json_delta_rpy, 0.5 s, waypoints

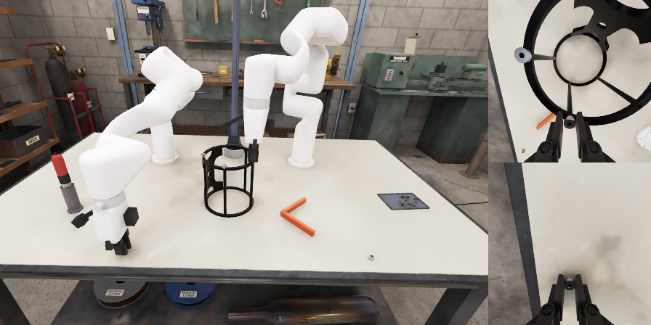R 643 -282 29, 0 0 -100, -100 0 0, 15. L 429 76 218, 0 -1 -100, -100 0 0, 18. Camera 1145 40 559, -89 1 -46, 0 100 3

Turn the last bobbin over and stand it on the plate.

{"right": {"position": {"x": -0.1, "y": -0.9, "z": 50.3}, "grip": 0.00}, "left": {"position": {"x": 34.2, "y": 51.7, "z": 16.9}, "rotation": {"roll": 0.0, "pitch": -0.1, "yaw": 0.0}, "grip": 0.20}}
